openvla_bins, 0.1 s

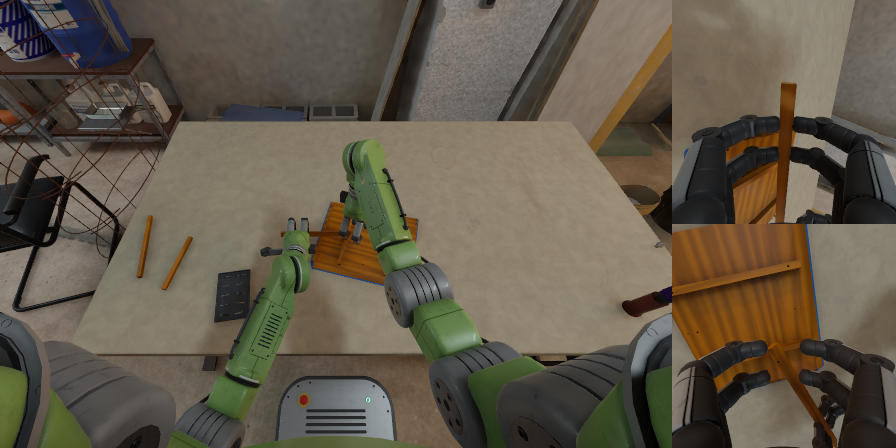R 60 23 808, -1 66 75, -43 67 -60, 31, tips 18 -23 130, 18 24 131, -18 24 131, -18 -23 131. L -105 28 834, -2 -32 95, -2 -95 -32, 8, tips 18 14 129, 18 -11 129, -18 -11 129, -18 13 129. Base. Head 0 56. Camera 1563, 0 -56 -83

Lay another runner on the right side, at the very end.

130 127 125 127 117 116 63 128 128 128 128 128 128 128 128 128 128 128 128 135 129 126 144 128 130 0 128 128 128 128 128 128 128 128 128 128 128 128 128 128 128 128 128
